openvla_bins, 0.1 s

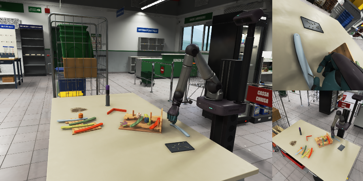R 287 253 1422, -5 98 18, -47 14 -87, 5, tips 18 33 107, 18 61 108, 7 44 74, -10 40 66, -21 39 60. Base. Camera 573, 3 -98 -22

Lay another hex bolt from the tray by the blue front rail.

127 127 124 127 129 130 11 128 128 128 128 128 128 128 128 128 128 128 128 128 128 128 128 128 128
